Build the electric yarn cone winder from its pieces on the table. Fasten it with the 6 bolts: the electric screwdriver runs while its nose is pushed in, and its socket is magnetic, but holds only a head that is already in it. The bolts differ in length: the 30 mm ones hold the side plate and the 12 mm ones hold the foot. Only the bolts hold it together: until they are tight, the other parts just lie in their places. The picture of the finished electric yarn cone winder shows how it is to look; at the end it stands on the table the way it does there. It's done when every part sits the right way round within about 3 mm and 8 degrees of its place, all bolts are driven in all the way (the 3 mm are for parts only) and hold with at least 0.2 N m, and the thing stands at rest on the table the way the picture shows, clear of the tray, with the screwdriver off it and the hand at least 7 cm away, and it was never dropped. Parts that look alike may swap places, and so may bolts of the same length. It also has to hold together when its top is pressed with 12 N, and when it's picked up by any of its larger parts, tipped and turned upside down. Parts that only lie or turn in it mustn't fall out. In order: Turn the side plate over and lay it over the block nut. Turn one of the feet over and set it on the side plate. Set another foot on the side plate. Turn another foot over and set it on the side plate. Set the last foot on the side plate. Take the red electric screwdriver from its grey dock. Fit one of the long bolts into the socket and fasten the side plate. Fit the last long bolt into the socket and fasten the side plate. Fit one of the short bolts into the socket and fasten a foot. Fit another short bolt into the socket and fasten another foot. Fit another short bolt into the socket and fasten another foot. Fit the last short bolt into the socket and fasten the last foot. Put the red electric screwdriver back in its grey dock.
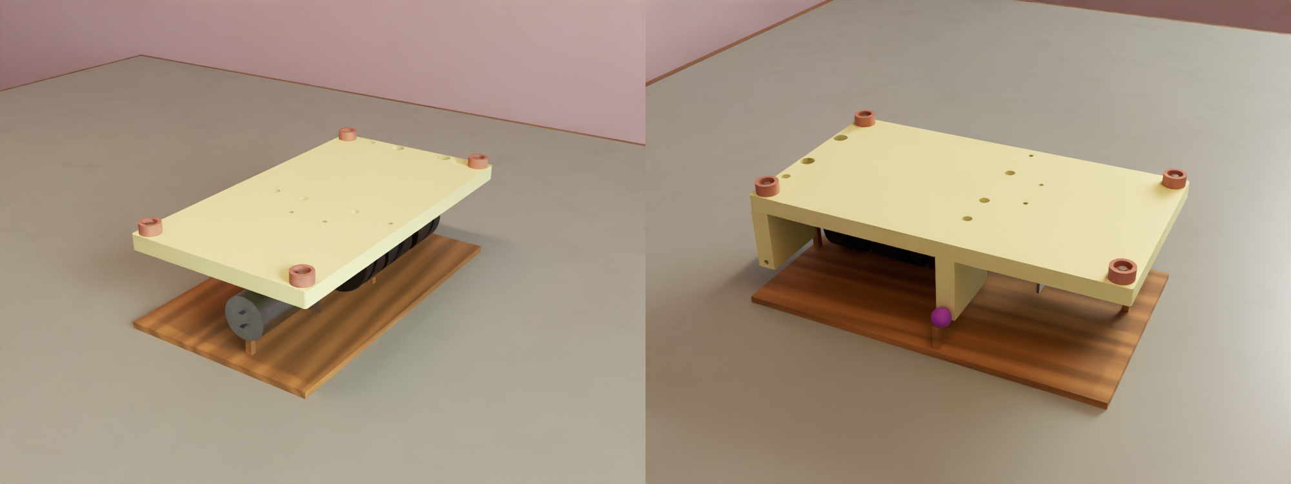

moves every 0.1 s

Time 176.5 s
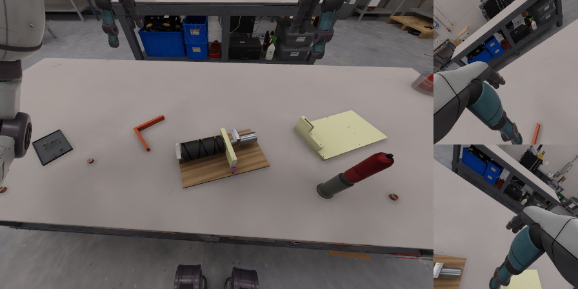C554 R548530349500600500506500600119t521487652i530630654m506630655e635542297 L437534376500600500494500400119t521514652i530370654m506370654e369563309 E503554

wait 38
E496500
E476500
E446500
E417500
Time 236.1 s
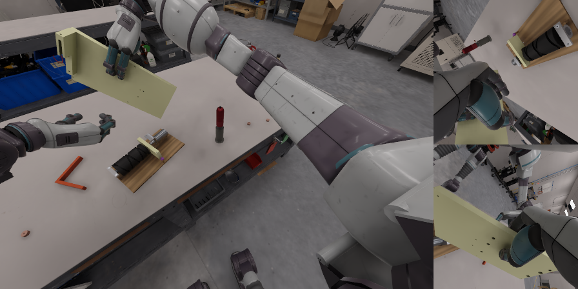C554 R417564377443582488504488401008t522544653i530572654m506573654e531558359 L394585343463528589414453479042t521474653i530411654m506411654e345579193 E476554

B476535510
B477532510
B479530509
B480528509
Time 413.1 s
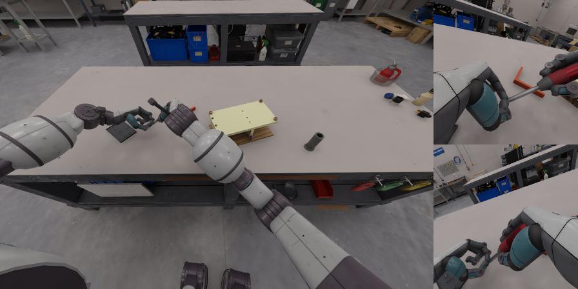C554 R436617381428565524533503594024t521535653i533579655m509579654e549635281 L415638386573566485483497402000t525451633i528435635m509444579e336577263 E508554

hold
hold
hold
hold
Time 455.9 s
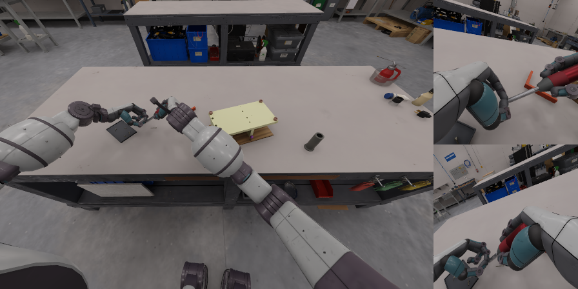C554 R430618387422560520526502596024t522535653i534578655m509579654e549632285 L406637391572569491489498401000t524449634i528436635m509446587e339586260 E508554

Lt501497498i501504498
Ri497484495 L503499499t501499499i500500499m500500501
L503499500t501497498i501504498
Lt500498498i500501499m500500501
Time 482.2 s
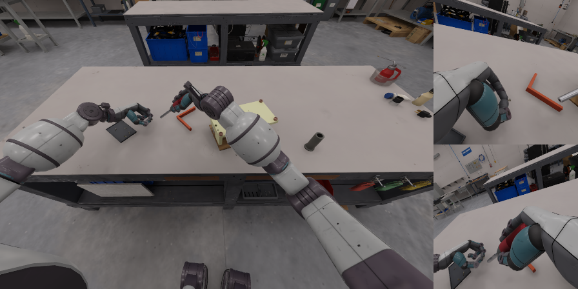C554 R454605384420560507510501599024t522535653i534579655m509579654e576625288 L411639395573568495497496400000t524451633i528435635m509446583e342592262 E508554

Li500502499
hold
hold
hold
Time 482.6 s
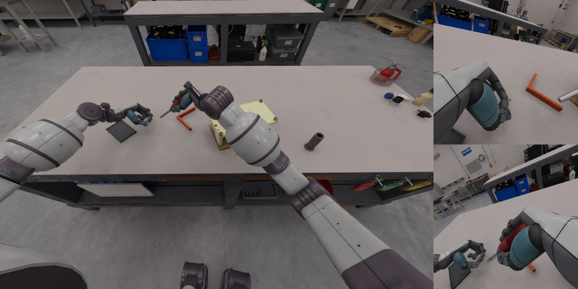C554 R454605384420560507510501599024t522535653i534579655m509579654e576625288 L411639395573568495497496400000t524451633i528435635m509446583e342592262 E508554

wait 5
Ri496483494
hold
hold
hold
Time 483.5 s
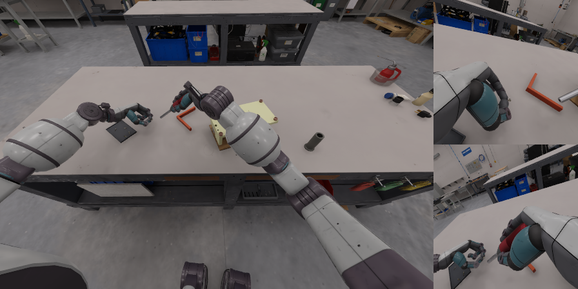C554 R454605384420560507510501599024t522535653i533579655m509579654e576625288 L411639395573568495497496400000t524451633i528435635m509446583e342592262 E508554

hold
Rt504527491
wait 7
Ri498484495
R498501502499501500500
R494503505498502500500
R488507512497505499500t503527491
R481511521495509499500
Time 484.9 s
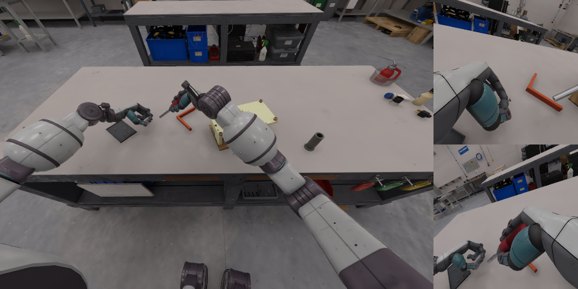C554 R452607386420560508513504599024t522535653i534579655m509579654e572625289 L411639395573568495497496400000t524451633i528435635m509446583e342592262 E508554

R476517522494509499500
R474520517495507499500t504527491
R478519509497505499500e476501502
R483513504
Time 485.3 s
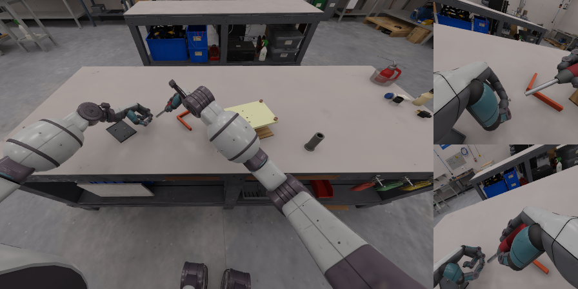C554 R442614394422562511523511597024t521535653i534579655m509579654e559626291 L411640395573568495497496400000t524451633i528435635m509446583e343592262 E508554

R490507501
hold
hold
R500499500
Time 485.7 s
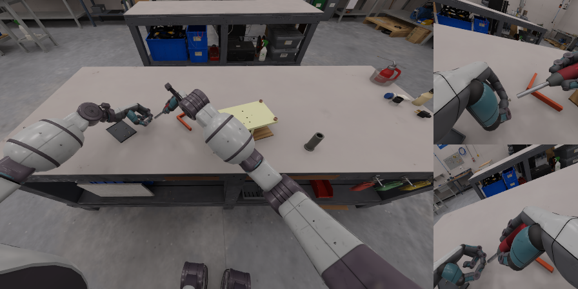C554 R440617394422562512524511597024t521535653i534579655m509579654e557626291 L411640395573568495497496400000t524451633i528435635m509446583e342592262 E508554

hold
hold
Rt505527491
hold
hold
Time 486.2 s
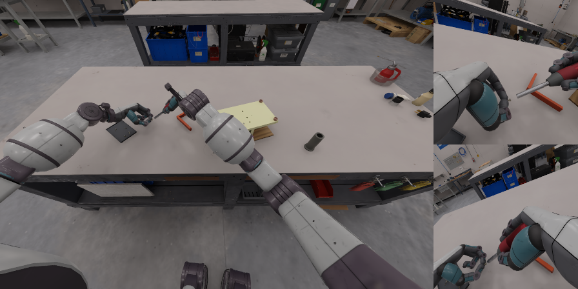C554 R440617394422562512524511597024t521535653i534579655m509579654e557626291 L411640395573568495497496400000t524451633i528435635m509446583e342592262 E508554

hold
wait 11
L503498500t501495497i501504498
L507496501t501493497i501505498m500499498
L509495501m500499497
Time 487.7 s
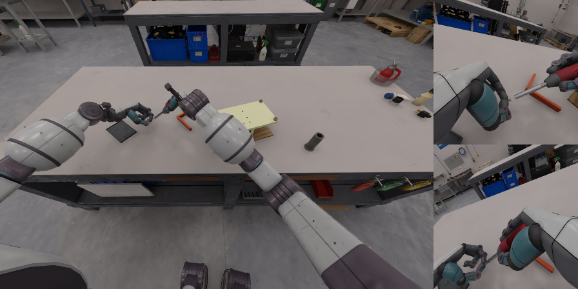C554 R440617394422562512524511597024t522535653i534579655m509579654e557626291 L413639395573568495497496400000t524450633i528435635m509445582e343592262 E508554

L508495501e498495503
L505495500t501493496i501505497m500500498
Rt504527491 L503495500m500500498
L502497499
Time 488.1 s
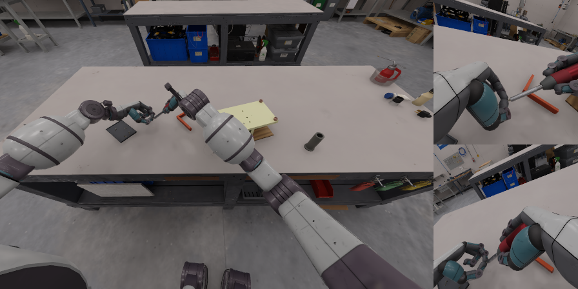C554 R440616394422562512524511597024t521535653i534579655m509579654e557626291 L414637396573569495497496400000t524450633i528435635m509445579e342590263 E508554

L502498498
L502499498
L503500498
L503501499
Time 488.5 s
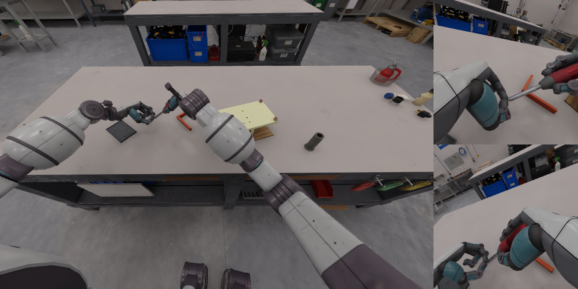C554 R440616394422562512524511597023t521535653i534579655m509579654e557626291 L415637395573568495497496400000t523450633i528435635m509445579e342590263 E508554

L503501500
L502500502
L501499502
L500498501
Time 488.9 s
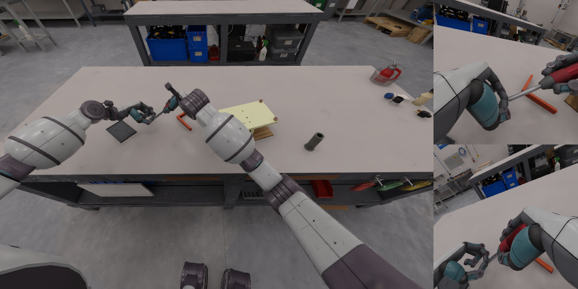C554 R440616394422562512524511597023t521535653i534579655m509579654e557626291 L416637395573568495497496400000t523450633i528435635m509445579e342591263 E508554

L499497500
L499497499
R499500499 L500497497
L502499497t503493496
